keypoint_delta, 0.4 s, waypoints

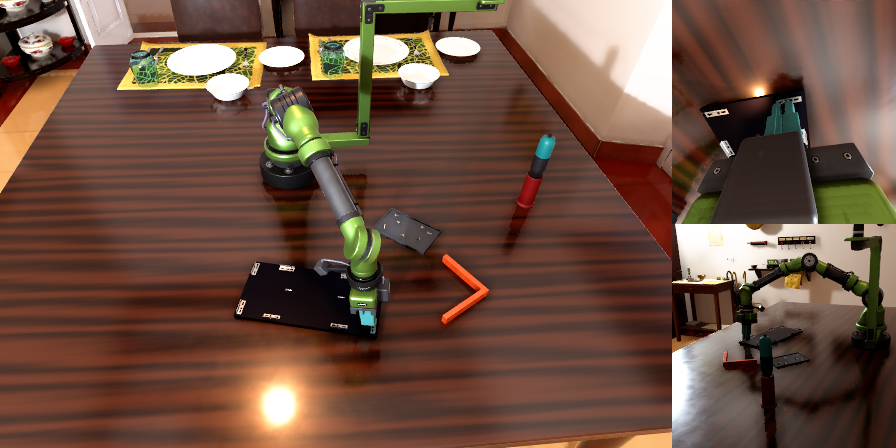R 66 836 571, 10 100 -2, -17 -1 -99, 5. Camera 865, 0 70 71, 100 0 0

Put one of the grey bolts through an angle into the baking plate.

R500503500498500495500500505
